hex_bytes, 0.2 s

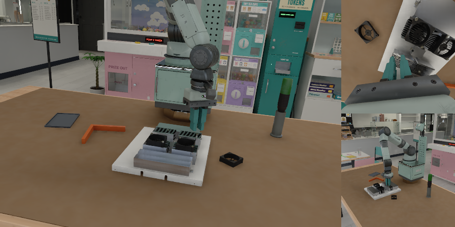R 107 326 828, 0 100 0, -92 0 -38, 15. Camera 428, 2 33 94, 100 -7 0

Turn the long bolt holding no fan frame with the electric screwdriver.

8097FD821800800800D5D
